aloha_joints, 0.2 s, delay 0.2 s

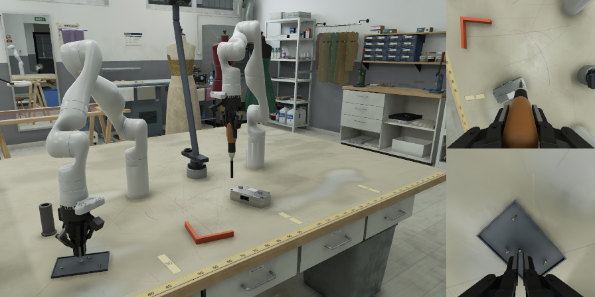R joints -48 46 -12 91 14 45 57, 446 -669 51, -1 -1 -100, 45 -89 0, 7. L joints 62 20 12 85 -3 74 -132, 327 -34 287, 2 0 -100, -99 14 -2, 36. Camera 1424 -866 599, -78 56 -27, 58 81 0
[1.090, 0.356, 0.208, 1.492, -0.058, 1.296, -2.307, 0.42, -0.846, 0.796, -0.217, 1.586, 0.239, 0.792, 0.987, 0.08]

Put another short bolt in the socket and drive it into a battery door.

[1.091, 0.355, 0.208, 1.489, -0.057, 1.299, -2.307, 0.23, -0.909, 0.794, -0.307, 1.590, 0.344, 0.818, 1.287, 0.11]
